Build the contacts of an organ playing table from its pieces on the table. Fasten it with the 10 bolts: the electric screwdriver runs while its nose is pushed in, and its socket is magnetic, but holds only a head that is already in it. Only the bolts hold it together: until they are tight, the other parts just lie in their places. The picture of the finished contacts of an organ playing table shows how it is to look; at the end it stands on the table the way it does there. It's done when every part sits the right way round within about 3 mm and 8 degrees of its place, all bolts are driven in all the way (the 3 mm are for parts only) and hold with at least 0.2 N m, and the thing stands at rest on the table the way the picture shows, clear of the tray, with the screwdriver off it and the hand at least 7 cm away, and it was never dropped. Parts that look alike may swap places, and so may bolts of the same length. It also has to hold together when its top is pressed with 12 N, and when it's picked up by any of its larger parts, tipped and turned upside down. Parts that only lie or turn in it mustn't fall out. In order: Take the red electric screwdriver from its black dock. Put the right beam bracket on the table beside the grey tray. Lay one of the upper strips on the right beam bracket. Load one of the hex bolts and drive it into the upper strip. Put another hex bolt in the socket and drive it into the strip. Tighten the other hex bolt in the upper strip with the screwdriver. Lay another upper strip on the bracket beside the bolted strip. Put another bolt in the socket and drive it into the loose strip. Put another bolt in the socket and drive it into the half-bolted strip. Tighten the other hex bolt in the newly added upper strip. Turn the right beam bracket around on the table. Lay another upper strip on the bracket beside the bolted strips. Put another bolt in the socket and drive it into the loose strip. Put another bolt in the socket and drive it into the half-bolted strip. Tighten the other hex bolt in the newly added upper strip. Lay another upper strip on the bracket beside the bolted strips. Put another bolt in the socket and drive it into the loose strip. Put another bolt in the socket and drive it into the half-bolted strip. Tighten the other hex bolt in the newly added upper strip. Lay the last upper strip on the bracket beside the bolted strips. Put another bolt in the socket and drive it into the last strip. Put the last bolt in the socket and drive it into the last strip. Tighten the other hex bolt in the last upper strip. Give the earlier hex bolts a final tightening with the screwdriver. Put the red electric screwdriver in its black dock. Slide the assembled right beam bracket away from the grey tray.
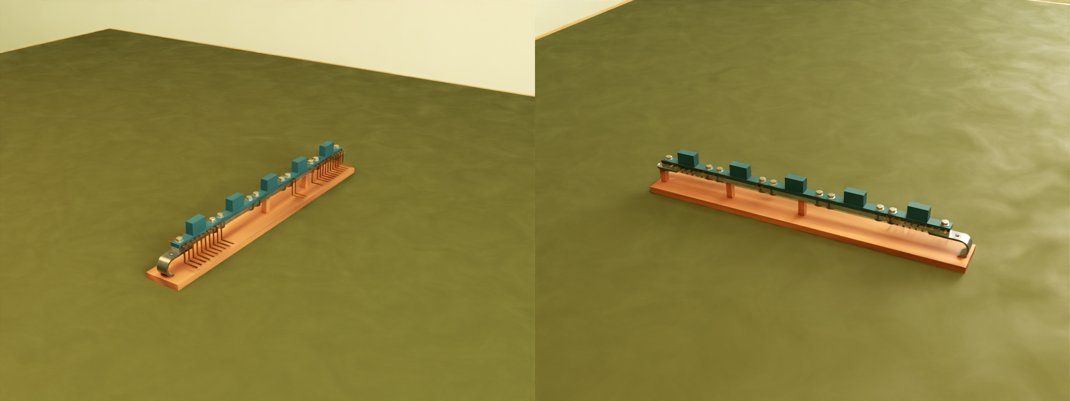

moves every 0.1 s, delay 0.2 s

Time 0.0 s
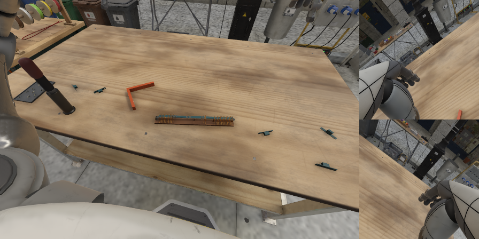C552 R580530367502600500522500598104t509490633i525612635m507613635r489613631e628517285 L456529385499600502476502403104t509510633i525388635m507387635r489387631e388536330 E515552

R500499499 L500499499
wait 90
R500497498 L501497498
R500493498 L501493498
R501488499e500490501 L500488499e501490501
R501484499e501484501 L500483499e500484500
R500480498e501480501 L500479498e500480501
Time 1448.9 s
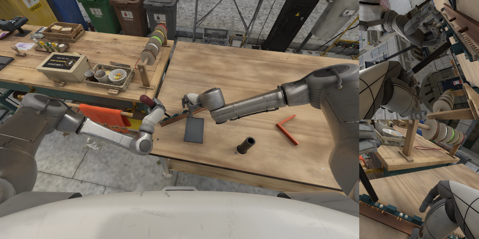C558 R503666362478597492461499592021t515525622i517577623m507547580r489544571e600578318 L463642362466502594413537467000t523433613i523455568m506457569r489460563e388596311 E500558

hold
hold
hold
hold
hold
hold
hold
hold
hold
hold
hold
hold
hold
Li501498496
hold
hold
hold
hold
hold
hold
Li500497497
hold
hold
hold
hold
hold
hold
Li500497496
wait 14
Lr499493497
hold
hold
hold
Li500498497r499494496
hold
hold
hold
hold
hold
hold
hold
hold
hold
hold
hold
hold
hold
Lr500494496
hold
hold
hold
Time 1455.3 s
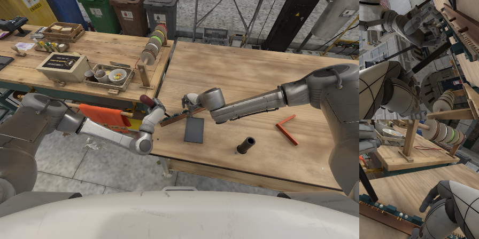C558 R503666362478597492461499592021t515525622i517577623m507547580r489544571e600578318 L463642362466502594413537467000t523433613i522455568m506457569r489459563e388596311 E500558

hold
hold
hold
Lr499494496
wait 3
Li500497496
hold
hold
R500497499 L502496500499500500500
R500494499 L505492501498500502500
R503488500 L512488504497500504500
R507482502 L520486508497500505500e512491513
R516480506500499501500 L526486510497500506500
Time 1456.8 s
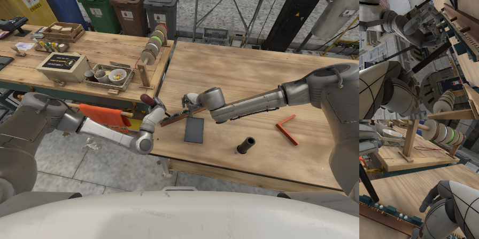C558 R503665362478597492461499592021t515525622i517577623m507547580r489544571e600577318 L464641363466503594413536467000t523433613i522455568m506457569r489459563e388596311 E500558

R526482511e515474497 L529488511496500507500
R535488515499498500500 L530490512496500507500
R540494519 L531491513496501506500e524494515
R542500520500498500500 L531494513496501506500
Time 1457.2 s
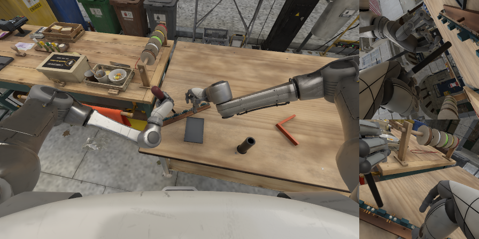C558 R510658365477597492460498592021t515525622i517577623m507547580r489544571e606569317 L474636367465503594410526465000t523433613i522455568m506457569r489459563e395593317 E500558

R543503519500498500500 L531495514496500506500
R541507517500498500500 L531496513496500506500e527495512
R537510517 L530497513496501506500
R528510513500499500500 L530498512496501506500
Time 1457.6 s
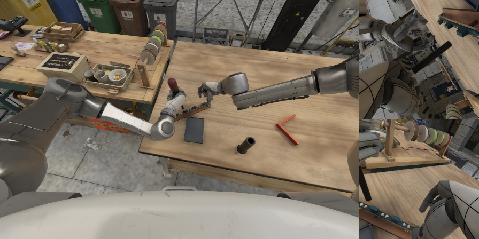C558 R528657373477597490457499590021t515525622i517577623m507547580r489544571e613562313 L487634373465504593408515464000t523433613i522455568m506457569r489459563e406592322 E500558

R518508508 L530499513496501506500e528496508
R509507504 L529502513496501506500
R502507501501500499500 L528504512495501507500
R499507499 L524507510495501506500e526498504
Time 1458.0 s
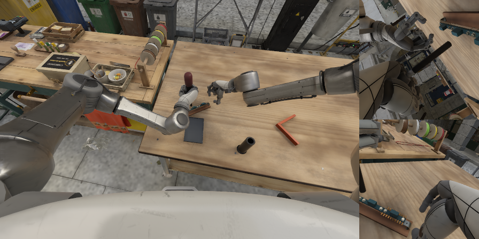C559 R540662379477597489456499590021t515525622i517577623m507547580r489544571e614562311 L501634379464504593407504464000t523433613i522455568m506457569r489459563e418590326 E500558

R499507498 L518507508497501504500
R499505498 L510507504498501503500r499494496
L503507501498500501500
L500505500
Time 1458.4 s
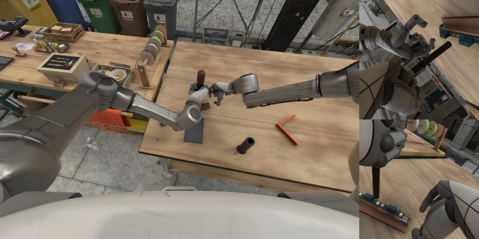C559 R541666379478597490456499590021t515525622i517577623m507547580r489544571e614565311 L511638384464505593407493465000t523433613i522455568m506457569r489459563e429590328 E500558

L499502499
hold
hold
hold
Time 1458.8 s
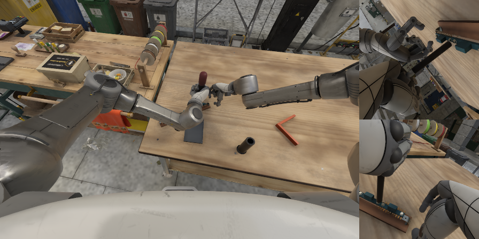C559 R541666379478597490456499590021t515525622i517577623m507547580r489544571e614566311 L512640385464505593407491464000t523433613i522455568m506457569r489459563e431592327 E500558

hold
hold
Li500498497
hold
hold
L499499499
hold
Lm499496496
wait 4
Li501498496m500495497
hold
hold
hold
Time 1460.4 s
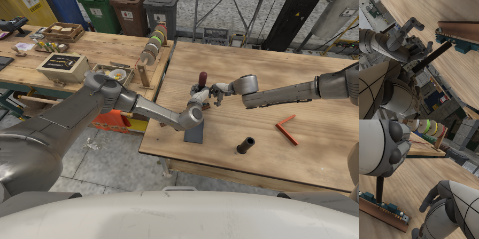C559 R541666379478597490456499590021t515525622i517577623m507547580r489544571e614566311 L512641385464506593407491465000t523433613i522455568m506457569r489460563e431592327 E500558

Li500497497m500495497
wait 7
Lm501495497
hold
hold
Lm500495497
hold
Lr500493497
hold
Lm499495497
hold
Li500498496r499494496
hold
hold
hold
hold
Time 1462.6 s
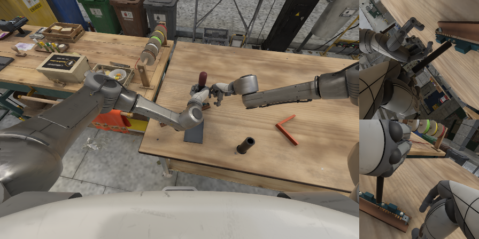C559 R541666379478597490456499590021t515525622i517577623m507547580r489544571e614566311 L512641385464506593407491465000t523433613i522455568m506456569r490459563e431592327 E500558

Lr499494496
hold
hold
hold
hold
hold
hold
Lm500496496
hold
hold
hold
hold
Lm500495497
hold
Li499497497
hold
hold
hold
hold
Li500498497
Li501498497
hold
hold
hold
hold
hold
hold
hold
hold
hold
hold
hold
hold
hold
hold
Li500497497
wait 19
Li500498496
hold
hold
hold
hold
hold
hold
hold
hold
Lm500495497
hold
hold
hold
Li500497497
hold
hold
hold
hold
hold
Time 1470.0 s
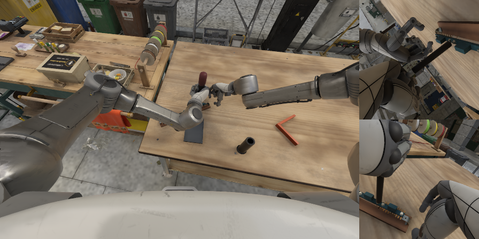C559 R541666379478597490456499590021t515525622i517577623m507547580r489544571e614566311 L512641385464506593407491465000t523433613i523455568m506457569r489459563e431592327 E500558

hold
hold
hold
hold
hold
hold
hold
hold
hold
Li501497496
hold
hold
hold
hold
hold
hold
Li500498496
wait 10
Li499498497
hold
hold
hold
hold
hold
Li500497497
hold
hold
Li501498496
hold
hold
hold
hold
hold
L498499499
L497500499
L497500498i500497497
L497499498
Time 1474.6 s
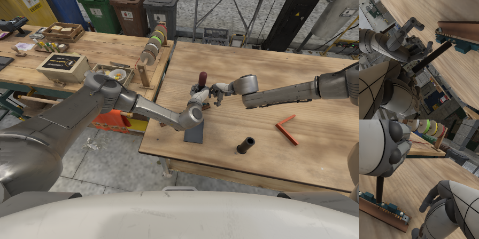C559 R541666379478597490456499590021t515525622i517577623m507547580r489544571e614566311 L512641385464506593407491465000t523433613i522455568m506457569r489459563e431592327 E500558

L498499499
L499499499
hold
hold
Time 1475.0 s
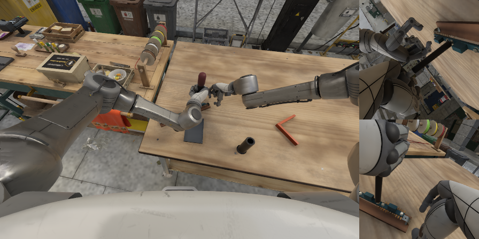C559 R541666379478597490456499590021t515525622i517577623m507547580r489544571e614566311 L512641385464506593407491465000t523433613i522455568m506457569r489459563e430592327 E500558

Lm499496497
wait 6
Lm500495497
hold
hold
hold
hold
Lm501496496
hold
Li500498496
hold
Lr499494496
hold
hold
Lm499495497
hold
hold
hold
hold
hold
Li500497497
hold
hold
Lm500495497
hold
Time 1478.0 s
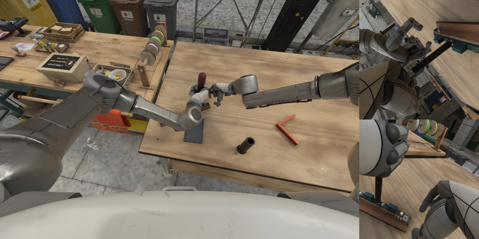C559 R541666379478597490456499590021t515525622i517577623m507547580r489544571e614566311 L512641385464506593407491465000t523433613i522455568m506457569r489460563e430592327 E500558

hold
hold
hold
hold
hold
Lr500493496
hold
hold
hold
hold
hold
hold
hold
Lr499494496
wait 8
Lr499494496
hold
Li501498496
hold
Lm501495497
hold
hold
Lm500495497
hold
Li500497496m499495497
Lr499493497
hold
hold
hold
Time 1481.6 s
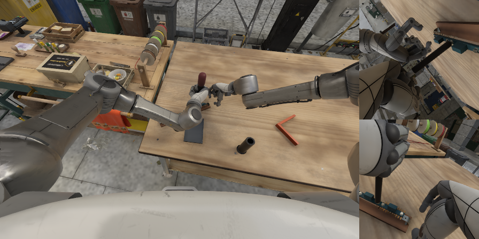C559 R541666379478597490456499590021t515525622i517577623m507547580r489544571e614566311 L512641385464506593407491465000t523433613i522455568m506457569r489459563e430592327 E500558

Li500498497r499494496
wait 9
L499499499
hold
L499500499
L499500499m500496496
L499500499r500494496
L499500499
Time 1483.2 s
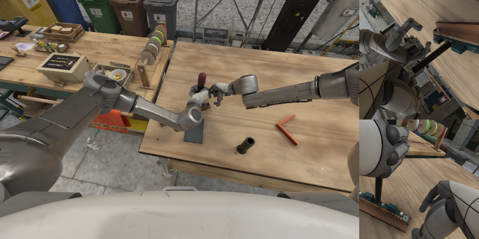C558 R541666379478597490456499590021t515525622i517577623m507547580r489544571e614566311 L512642385464506593407491465000t523433613i522455568m506456569r489459563e430592327 E500558

Li499497497
L499501499500499500500
hold
L499502499r499494496
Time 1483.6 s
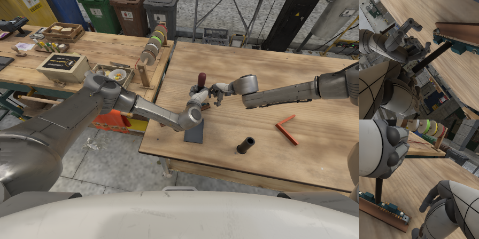C558 R541666379478597490456499590021t515525622i517577623m507547580r489544571e614566311 L512642385464506593407491465000t523433613i522455568m506457569r490459563e430593327 E500558

Lm500495497
Li501497496
hold
L499500499
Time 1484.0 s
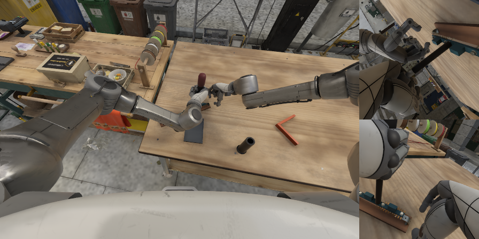C558 R541666379478597490456499590021t515525622i517577623m507547580r489544571e614566311 L512643385463506593407491464000t523433613i522455568m506457569r489459563e430593327 E500558

hold
L499501499
hold
hold
